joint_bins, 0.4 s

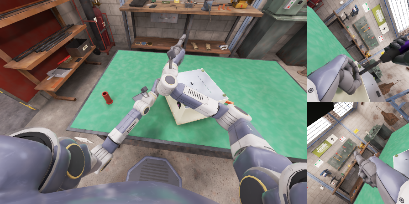R joints 13 61 -74 96 149 81 -17, 625 -4 1127, 87 49 6, 49 -87 7, 0, tips 66 95 80, 22 35 70, 6 30 61, -11 28 56, -28 42 72. L joints 30 15 -59 91 20 -4 86, 568 -38 950, 38 -92 10, -92 -38 1, 0, tips 17 -41 106, 19 -53 108, 7 -44 65, -10 -42 58, -21 -41 53. Torso joints 526. Base. Camera 106 10 1377, 57 7 -82, 13 -99 0

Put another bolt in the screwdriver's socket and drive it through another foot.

169 122 119 150 149 53 130 0 128 128 128 128 128 128 128 128 128 128 128 128 128 128 128 128 128 128 128 128 128 128 0 128 128 128 128 128 128 128 128 128 128 128 128 128 128 128 128 128 128 128
